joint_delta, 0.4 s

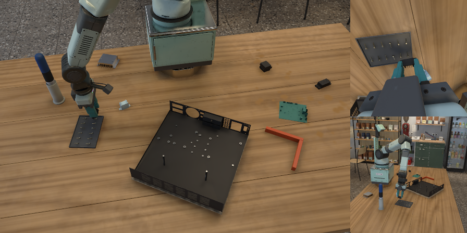R joints 28 56 -28 109 43 32 12, 274 -364 62, -10 5 -99, -99 12 10, 30. Camera 1050 -164 892, -64 8 -76, 15 99 -2

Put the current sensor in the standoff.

R630434695566480348176494
